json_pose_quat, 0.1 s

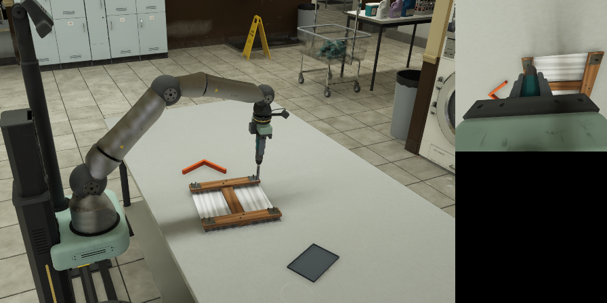R 673 39 168, 1 7 -100, -15 -99 -7, 27. Base. Camera -22 -1293 919, 35 82 -45, 92 -39 0
{"arm": {"position": [0.673, 0.039, 0.168], "rotation": [0.035, -0.997, 0.075, -0.002], "gripper": 0.027}, "base": [0.000, 0.000, 0.000]}

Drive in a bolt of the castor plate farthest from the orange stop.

{"arm": {"position": [0.670, 0.021, 0.164], "rotation": [0.099, -0.992, 0.075, -0.007], "gripper": 0.017}}
